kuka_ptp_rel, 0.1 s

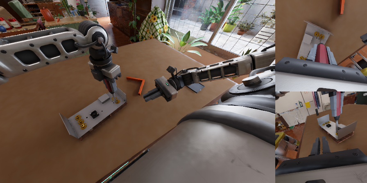R joints 31 94 -72 121 -3 46 -129, 289 -210 120, 18 96 -23, 98 -18 0, 9. L joints 94 -2 -90 80 -86 90 17, 402 -94 154, 0 0 -100, -91 -41 0, 28. Torso joints 347. Base. Head -33 50. Camera 104 -42 455, 54 -35 -76, -55 -84 0

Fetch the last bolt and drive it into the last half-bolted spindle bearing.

R: GRIP(9.6)
L: GRIP(0.1)
